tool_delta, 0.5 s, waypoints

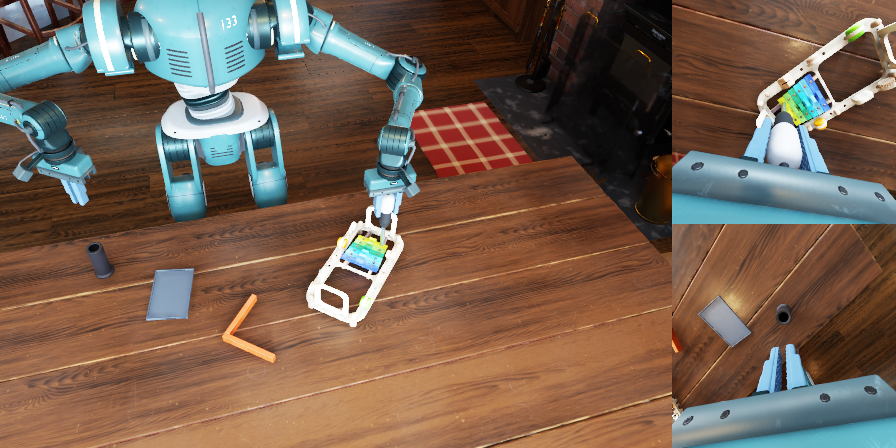R -555 831 863, 0 100 0, -95 0 32, 8. L 143 906 918, 0 100 0, -96 0 -26, 34. Base. Camera 1074, 2 72 69, 100 -2 0

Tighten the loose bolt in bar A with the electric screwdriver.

R500500500500500500501 L500500508500500500466 B500500500
